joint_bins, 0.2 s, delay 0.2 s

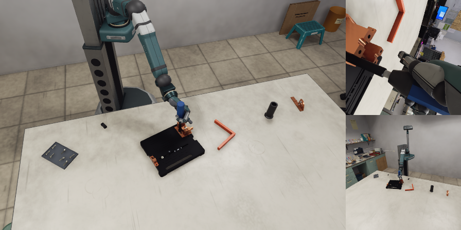R joints 57 65 72 -26 -74, 470 -691 133, -12 -89 -44, 99 -13 0, 0, tips 66 96 79, 21 35 82, 4 31 72. Torso joints 636. Base. Camera 486 -1393 1047, -4 64 -76, 100 7 0

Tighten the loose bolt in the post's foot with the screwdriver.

128 124 130 129 128 0 128 128 128 128 128 128 128 128 128 128 128 128 128
